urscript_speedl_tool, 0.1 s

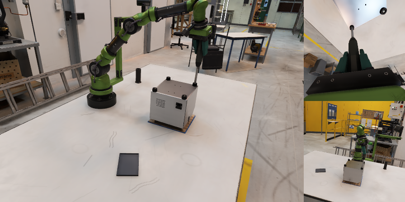R 245 208 974, 24 93 27, -73 0 68, 33. Camera 563, 2 45 90, 100 -5 0

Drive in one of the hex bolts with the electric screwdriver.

speedl(in_tool([0.001, -0.001, 0.005, 0.00, 0.00, 0.00]), a=5)
rq_move(254)
